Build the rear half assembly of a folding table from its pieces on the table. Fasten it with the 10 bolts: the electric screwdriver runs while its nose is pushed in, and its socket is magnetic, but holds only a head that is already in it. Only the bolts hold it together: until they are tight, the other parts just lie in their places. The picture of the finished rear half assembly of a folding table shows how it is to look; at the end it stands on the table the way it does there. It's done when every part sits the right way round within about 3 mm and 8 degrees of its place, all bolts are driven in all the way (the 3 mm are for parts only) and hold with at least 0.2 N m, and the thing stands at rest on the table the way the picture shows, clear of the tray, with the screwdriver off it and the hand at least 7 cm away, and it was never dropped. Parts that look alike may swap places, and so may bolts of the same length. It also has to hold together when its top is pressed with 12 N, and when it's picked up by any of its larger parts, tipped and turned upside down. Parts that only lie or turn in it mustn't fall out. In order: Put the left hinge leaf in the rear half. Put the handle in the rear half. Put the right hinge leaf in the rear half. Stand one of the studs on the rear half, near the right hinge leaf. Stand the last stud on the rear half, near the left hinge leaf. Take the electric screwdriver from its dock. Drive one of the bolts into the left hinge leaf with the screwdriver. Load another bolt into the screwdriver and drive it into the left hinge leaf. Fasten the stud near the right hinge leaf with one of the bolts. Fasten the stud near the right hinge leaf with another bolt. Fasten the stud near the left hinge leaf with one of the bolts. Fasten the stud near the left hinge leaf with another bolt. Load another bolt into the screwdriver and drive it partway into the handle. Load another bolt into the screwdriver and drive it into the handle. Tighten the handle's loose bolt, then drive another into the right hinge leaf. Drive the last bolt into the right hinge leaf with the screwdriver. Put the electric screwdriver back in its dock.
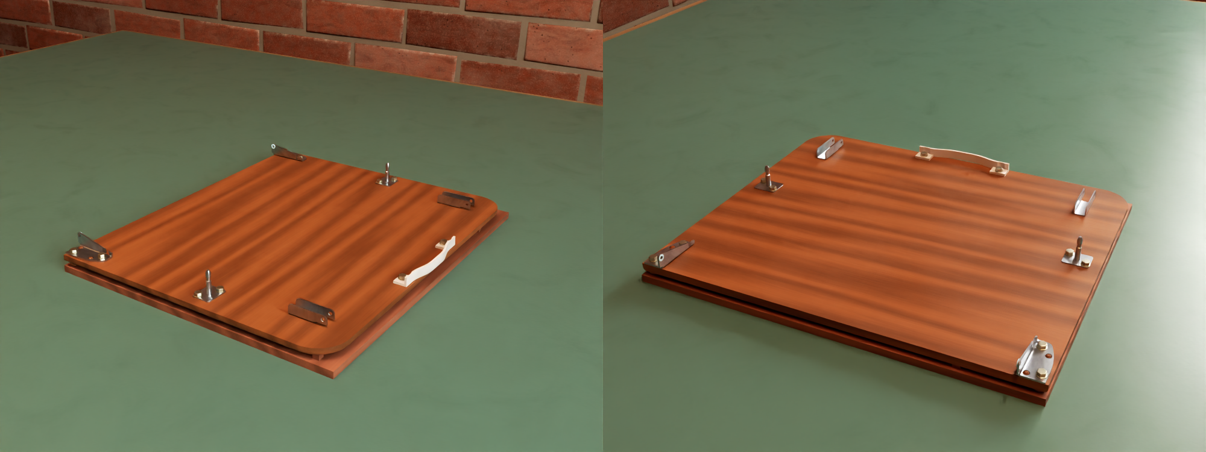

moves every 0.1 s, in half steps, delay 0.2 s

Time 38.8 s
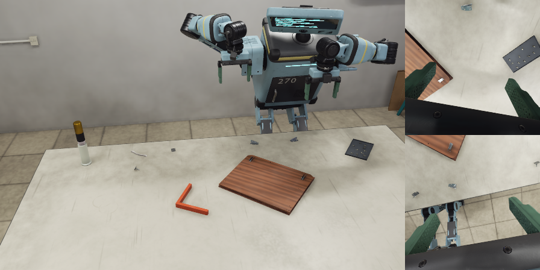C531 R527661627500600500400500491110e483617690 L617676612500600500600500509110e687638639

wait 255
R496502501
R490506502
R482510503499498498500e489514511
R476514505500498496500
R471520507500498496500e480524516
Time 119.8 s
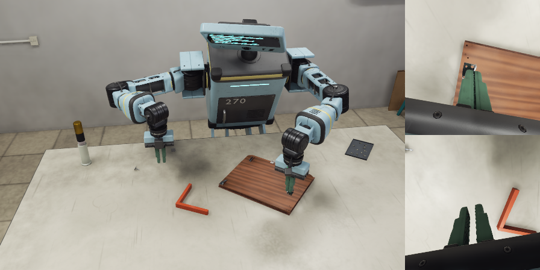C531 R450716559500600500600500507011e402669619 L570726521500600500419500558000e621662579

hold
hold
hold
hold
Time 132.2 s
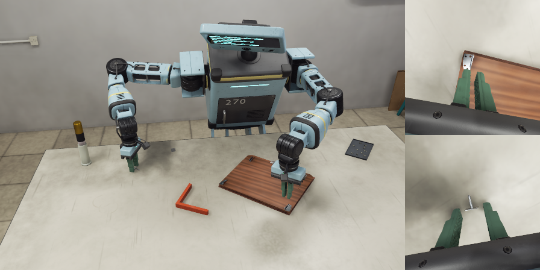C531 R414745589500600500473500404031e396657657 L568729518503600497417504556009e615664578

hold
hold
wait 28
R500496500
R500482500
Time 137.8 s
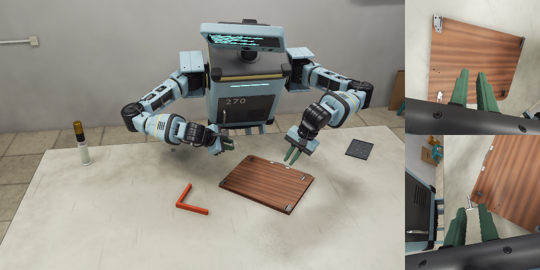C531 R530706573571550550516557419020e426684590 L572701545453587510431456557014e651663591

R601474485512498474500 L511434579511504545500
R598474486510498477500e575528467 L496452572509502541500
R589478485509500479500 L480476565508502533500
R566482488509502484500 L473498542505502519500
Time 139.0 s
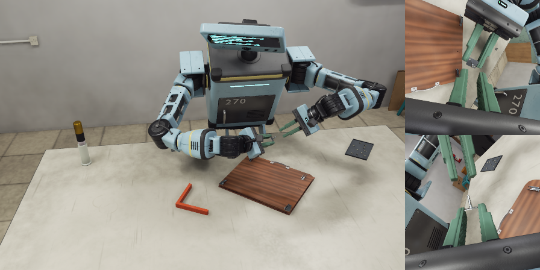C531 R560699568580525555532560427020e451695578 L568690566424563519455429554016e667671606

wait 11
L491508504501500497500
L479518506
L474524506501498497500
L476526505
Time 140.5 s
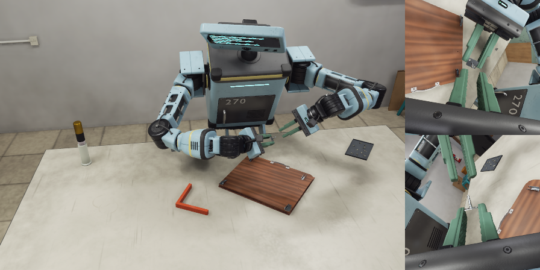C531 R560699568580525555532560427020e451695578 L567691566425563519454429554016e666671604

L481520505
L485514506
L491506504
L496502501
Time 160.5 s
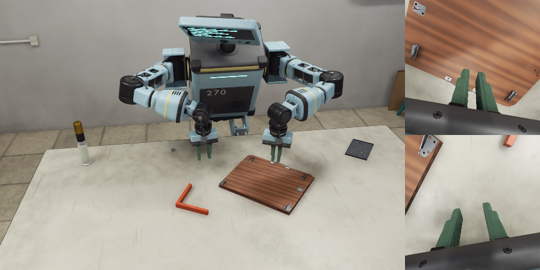C531 R488728585500600500403500475034e415656607 L561725574501600501406500534012e622662620

B452465500
B454466500
B456468500
B460471500
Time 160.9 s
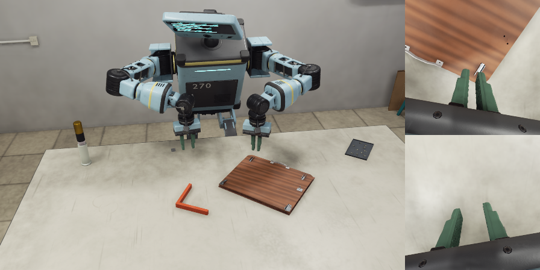C531 R468727607500600500403500475034e398656627 L542725597501600501406501534012e605662640

B465474500
B471478500
B477483500
B483488500
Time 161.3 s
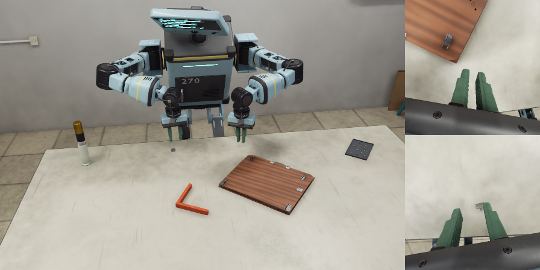C531 R457727620500600500403500475034e385656642 L531725610501600501406501534012e592662655

B490494500
hold
hold
hold
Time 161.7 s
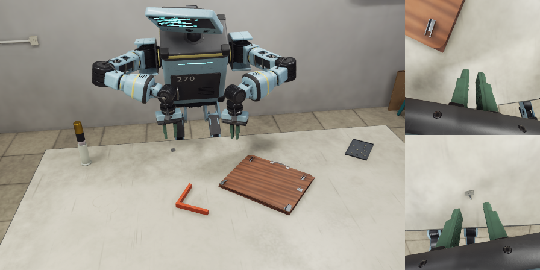C531 R453727625500600500403500475034e382656647 L527725614501600501406501534012e588662660

hold
hold
hold
hold
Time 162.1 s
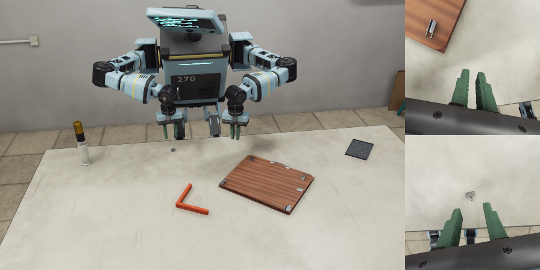C531 R454727624500600500403500475034e382656647 L528725614501600501406501534012e588662660

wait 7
R502506499
R503518497
R505536492
R511552489
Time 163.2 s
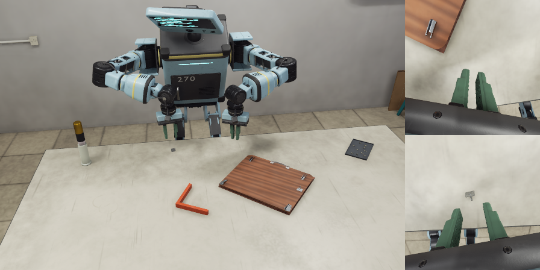C531 R454729624500600500403500475034e382657646 L528725614501600501406501534012e588662660

R511558489
R505552492
R500542496
R498528501e504508499
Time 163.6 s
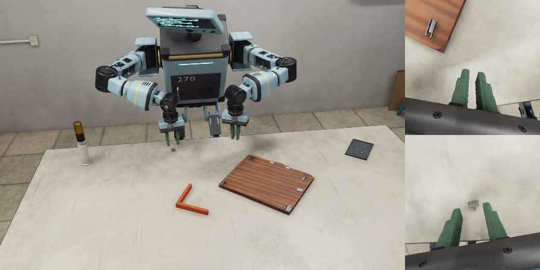C531 R456739622500600500403500475034e386664644 L528725614501600501406501534012e588662660

R499518503
hold
R500502500
R500500500500500500466
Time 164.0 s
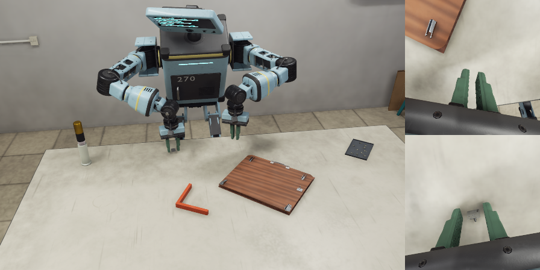C531 R456745622500600500403500475034e386665644 L528725614501600501406501534012e588662660

hold
hold
hold
hold
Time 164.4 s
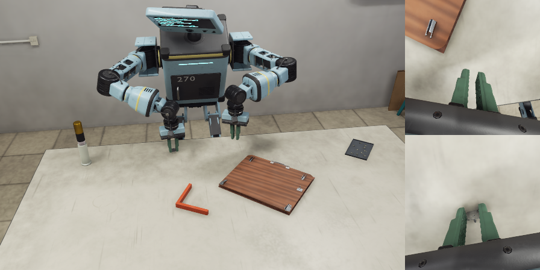C531 R456745622500600500403500475020e386665644 L528725614501600501406501534012e588662660

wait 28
R500490500
R502472499
R509452501503508497500
R517434506507520491500
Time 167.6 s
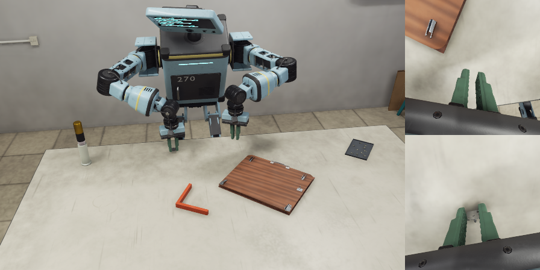C531 R456742622500600500403500475020e386664644 L528725614501600501406501534012e588662660

R530432512512534487500
R542440516517544483500e500482500
R552450519523550483500 L500494504498500505500
R556454517525552482500 L496484512497502514500
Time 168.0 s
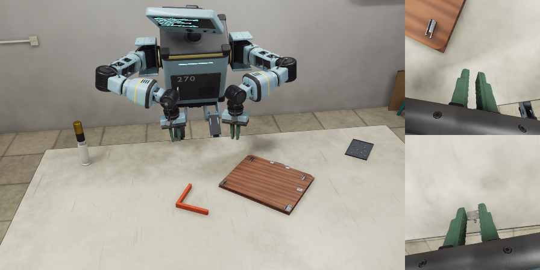C531 R462729624510599507401511499020e385659645 L527725614501600501406501534012e588662660

R557458515528550483500 L491466521494502528504
R557464515530550484500 L489456534490502542500e568502555
R557464515531548486500 L488444541487504550500
R559462514532548488500 L485438544487504554500
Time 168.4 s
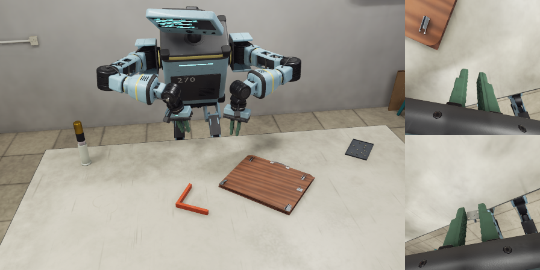C531 R476718628530593521412518544020e388659644 L526716620476597495409480536016e598663667

R554466513537546490500 L484440549487504556500
R554456512539546489500 L482432548485504557500
R553458514539544491500 L484432547485504555500
R551460517541542495500 L486432546485504555500
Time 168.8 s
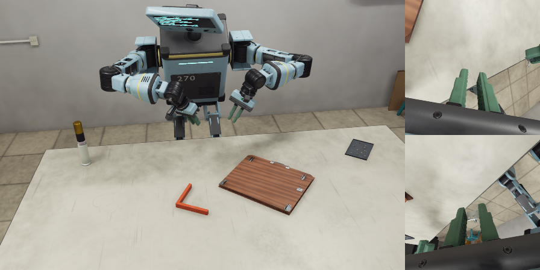C531 R488709631546582532435507576020e391660642 L522703630439578486425449543016e614667684

R551462517543540494500 L478442543486502553500
R549460516544536496500e515502494 L466458534486502548500
R539466513537530496500 L460480519489502534500e507516519
R529476508527520498500 L465500505496502517500
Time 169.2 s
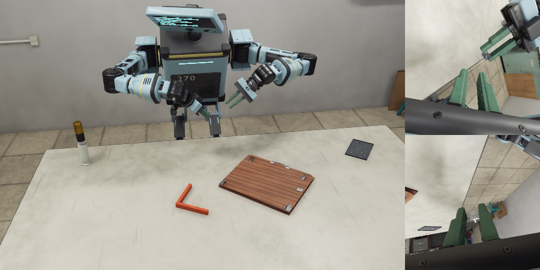C531 R499701634559569542459482589020e395661641 L517692638416550481448431550016e621672698

R517486504516512498500 L475506497
R507498502
hold
hold
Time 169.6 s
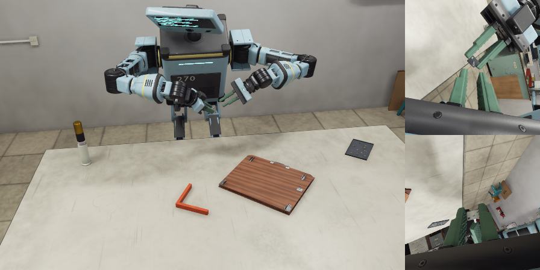C531 R502698635563564544466473590020e396662641 L512693638413546481451430551016e620673697

L500502500
hold
hold
hold
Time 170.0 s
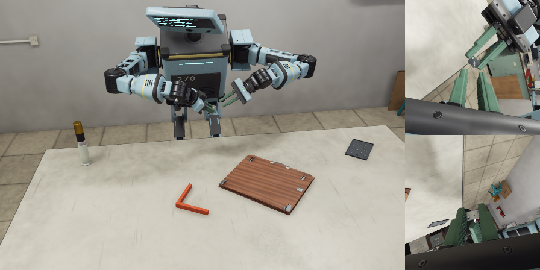C531 R502698635563564544465473590020e396662641 L512693638413546481451430551016e620673697

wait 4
L491504499
L481512495
L474516493
L473516491
L476512492
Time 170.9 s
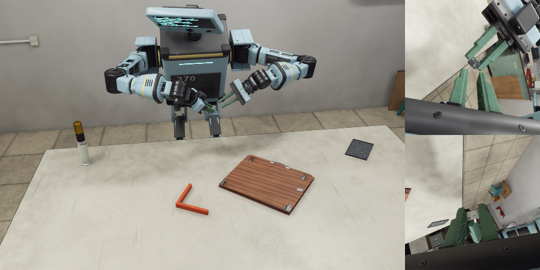C531 R502698635563564543465473590020e396662641 L510694637413546481451430551016e619674693

L483508494
L490504497
hold
hold
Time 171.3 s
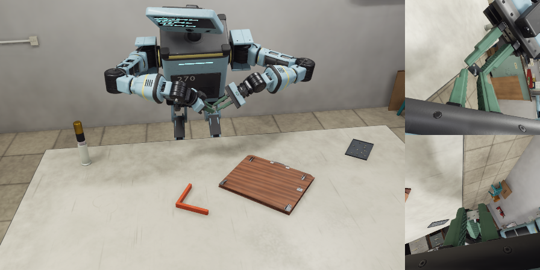C531 R502698635563564543465473590020e396661641 L505697636413546481451429551016e617675690

L500498500500500500484
hold
L500500500
hold
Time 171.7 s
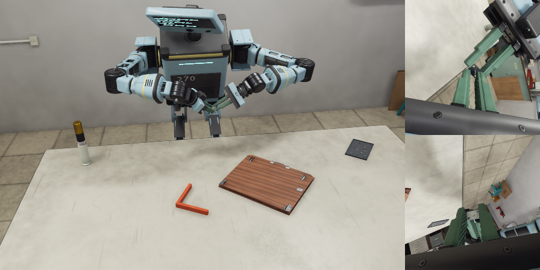C531 R502698635563564543466473590020e396662641 L505696636413546481451429551003e616675690

hold
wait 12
R499498503501500502515
R499498503501500502514
hold
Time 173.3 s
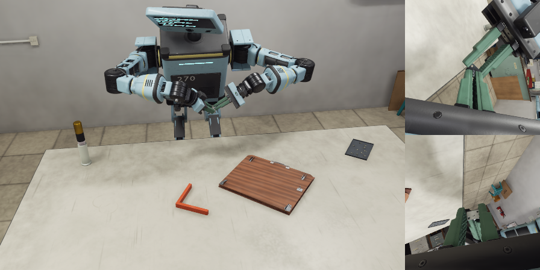C531 R502698635563564543466473590022e396661641 L505697636413546481451429551003e617675690

hold
L510496503
L526488505
L543492490505498492500
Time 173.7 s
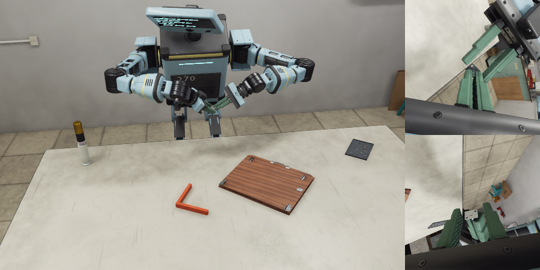C531 R502698635563565543466473590034e396661641 L506696636414546481451430551003e617675690

L555504466513496478500
R493494494 L554522441521492466500
R480484486 L543546423527488458500e465472436
R458470475497498499500 L531560413526486451500
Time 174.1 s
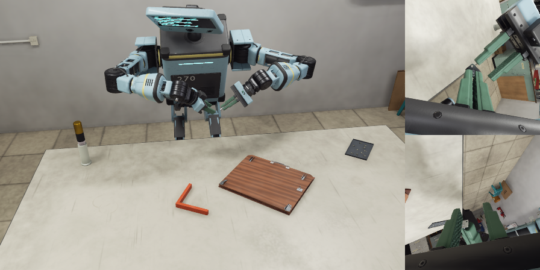C531 R502698635563565543466473590034e396661641 L517697629422560483439433543003e617671690

R436460467493494498500 L528562410524484450500
R417462468485490501503 L530562409521482449500
R402474473480486503500 L532560411521480449500
R395486478474480504500e441482529 L528558410519480450500
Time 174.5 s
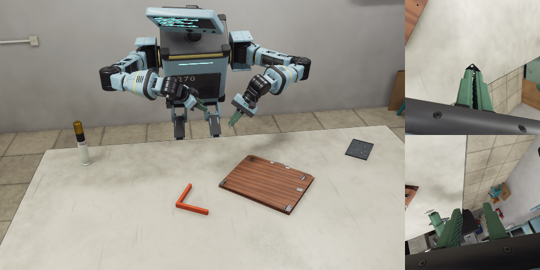C531 R489690629561567542462478590036e388658644 L523711610450586489415453524003e604666672

R393496477471476503500 L523558410517480449500
R393498477472476504504 L522558417513480450500
R390502482472476506500 L523560427511482455500
R394496485472474506500e451488534 L519552448505488468500
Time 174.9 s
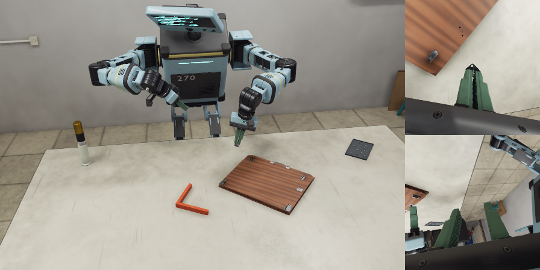C531 R465689624553577536448495586041e375656650 L529723591485599498401485505003e581663656

R397496484474474506500 L506546476502494484500
R396494480475472507504 L500532494500498494500
R394492476476472509500 L499514498
R392494475476472509500e467490532 L500506500
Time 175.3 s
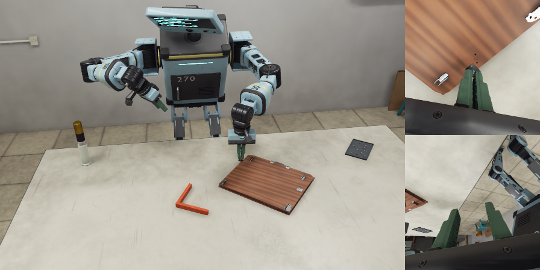C531 R439687619541586528430510571045e365655658 L531733584500600500400500499003e569667651

R393498477476472509500
R393500479478470509504
R394498481478470510500
R395496483481470512500
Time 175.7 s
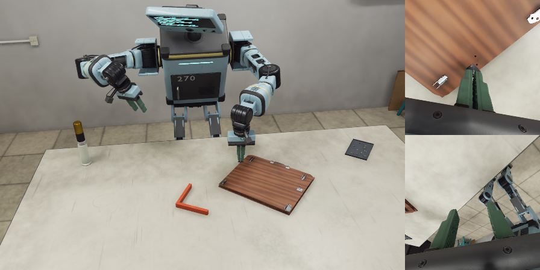C531 R415687615531593520416516551049e358654665 L531733585500600500400500499003e569667651

R396492480481470512500e480492527
R397490477481468512504 Le500496500
R395490478482468513500
R393494479482468515503
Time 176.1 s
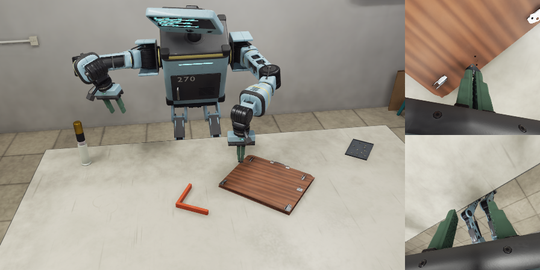C531 R395686611520597513406515531053e353653671 L531734585500600500400500499003e569667651

R391502480484470515500
R395496478486470514500
R398494479487470516500
R412492482488474513500
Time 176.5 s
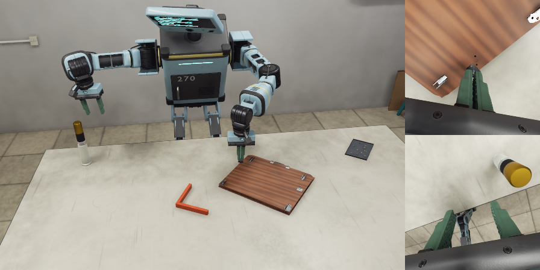C531 R369684606507600504400506504056e350653675 L531733584500600500400500499003e569667651

R437494486493482509500
R465498492496490506505
R488500496
R497500499499500503497
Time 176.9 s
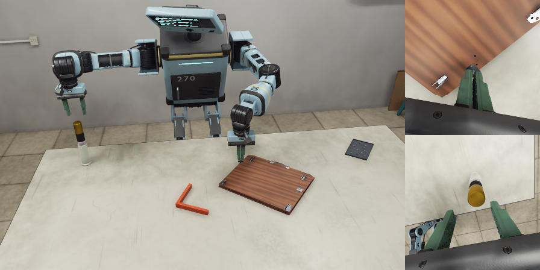C531 R357683604501600500400501492061e349653677 L531733584500600500400500499003e569667651

hold
R502500499500500500500
hold
hold
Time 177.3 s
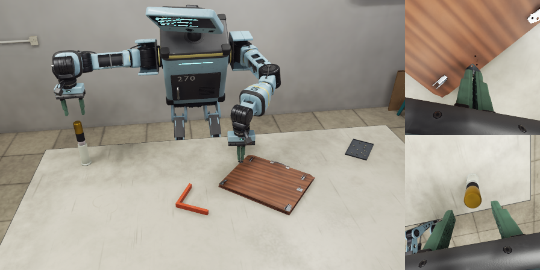C531 R357683604500600499400500492058e349653677 L531733584500600500400500499003e569667651

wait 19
L499502498
L495516493
L492528490499500503500
L493528492
L496520495
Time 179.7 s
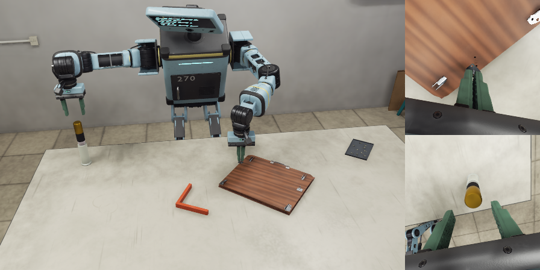C531 R357683604500600499400500492058e349653677 L530736583500600500400500499003e567669651

R500500500 L498512501
L500504500
hold
L500500500
